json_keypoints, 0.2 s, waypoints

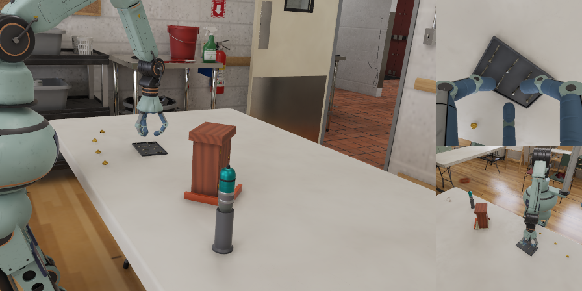R 469 178 55, -3 0 -100, -3 -100 0, 38, tips 0 -30 138, 22 13 134, -22 12 135. Base. Camera -101 -1245 494, 50 81 -29, 86 -51 6
{"arm": {"points": [471.9, 178.1, 174.6, 469.3, 206.6, 54.5, 467.8, 148.9, 54.7], "thumb": [0.0, -29.7, 138.2], "index": [22.0, 12.9, 134.5], "middle": [-22.1, 12.4, 134.7]}, "base": [0.0, 0.0, 0.000]}

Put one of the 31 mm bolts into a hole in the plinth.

{"arm": {"points": [475.2, 179.9, 172.6, 476.6, 210.3, 52.3, 465.2, 148.8, 52.9], "thumb": [0.0, -30.7, 132.5], "index": [23.0, 13.9, 132.5], "middle": [-23.1, 13.4, 132.7]}, "base": [0.0, -0.2, 0.000]}
